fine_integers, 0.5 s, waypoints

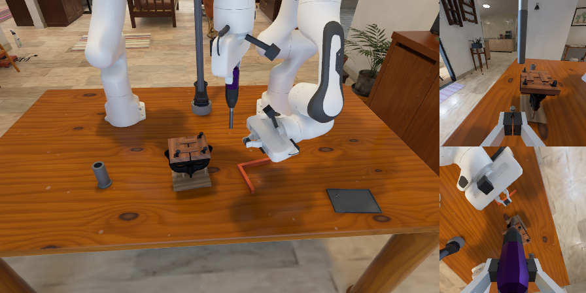R 507 82 404, -2 2 -100, 92 -40 -2, 32. L 502 140 184, 26 -96 -8, -97 -26 0, 2. Camera 1118 3 669, -78 6 -63, 7 100 1
50710,8161,40445,-26054,-17047,12,3215,50205,14018,18382,14637,-11299,13523,157

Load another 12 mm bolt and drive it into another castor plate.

50490,12946,38865,-26199,-17180,-82,2356,50203,14017,18393,14635,-11298,13529,20
